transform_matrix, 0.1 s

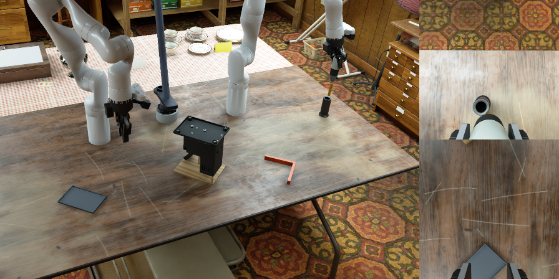R 441 -317 281, 0 1 -100, 100 0 0, 34. L 252 712 293, 1 30 -95, 100 0 1, 36. Camera 1738 -632 1211, -73 36 -58, 41 91 5
right matrix: 0.004 1.000 0.002 0.441 1.000 -0.004 0.006 -0.317 0.006 0.002 -1.000 0.281; gripper: 0.034
left matrix: -0.005 1.000 0.005 0.252 0.953 0.004 0.303 0.712 0.303 0.006 -0.953 0.293; gripper: 0.036

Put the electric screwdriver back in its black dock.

right matrix: 0.004 1.000 0.001 0.441 1.000 -0.004 0.005 -0.317 0.005 0.001 -1.000 0.281
left matrix: -0.030 0.999 -0.010 0.238 0.953 0.032 0.303 0.721 0.303 -0.001 -0.953 0.272; gripper: 0.000
